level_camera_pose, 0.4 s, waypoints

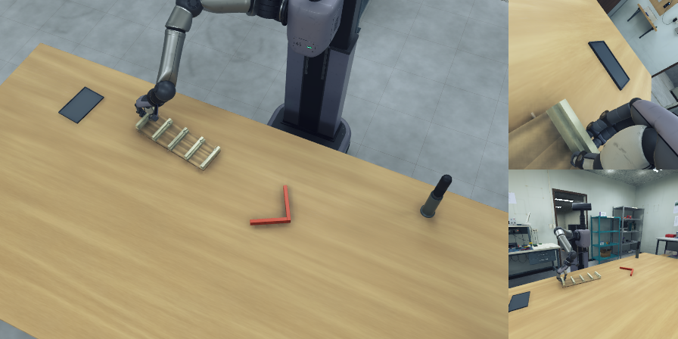R -403 1518 1180, -1 100 0, -91 0 41, 10, tips 13 27 105, 18 51 105, 3 50 105, -11 47 102. Base. Camera 1552, -1 85 53, 100 1 0
R399880545499600500409500541010t500500500i500500500m500500500r500500500 B500500500

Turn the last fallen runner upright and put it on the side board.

R399880545499600500409500541000t499512497i499493498m500499500r500497499
